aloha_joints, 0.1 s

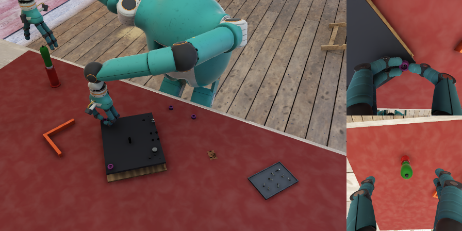R joints 93 123 -56 104 114 -96 -78, 378 -502 231, 0 0 -100, 1 100 0, 126, tips 0 -74 146, 12 73 147, -12 73 147. L joints 132 21 -98 69 -69 74 -20, 521 -103 63, 0 0 -100, -2 -100 0, 11, tips 0 16 129, 12 -12 131, -12 -11 130. Torso joints 363. Base. Camera 1147 494 918, -64 -31 -70, -44 90 1
[2.298, 0.364, -1.713, 1.201, -1.208, 1.292, -0.346, 0.09, 0.000, 0.016, 0.129, 0.012, -0.012, 0.131, -0.012, -0.011, 0.130, 1.631, 2.140, -0.971, 1.821, 1.991, -1.684, -1.358, 1.00, 0.000, -0.074, 0.146, 0.012, 0.073, 0.147, -0.012, 0.073, 0.147, 0.363, 0.000, 0.000, 0.000]

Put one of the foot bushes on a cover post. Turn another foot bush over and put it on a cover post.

[2.298, 0.364, -1.713, 1.201, -1.208, 1.292, -0.346, 0.06, 0.000, 0.015, 0.128, 0.012, -0.010, 0.129, -0.012, -0.010, 0.130, 1.631, 2.141, -0.971, 1.822, 1.991, -1.684, -1.358, 1.00, 0.000, -0.075, 0.146, 0.012, 0.074, 0.147, -0.012, 0.073, 0.147, 0.363, 0.000, 0.000, 0.000]
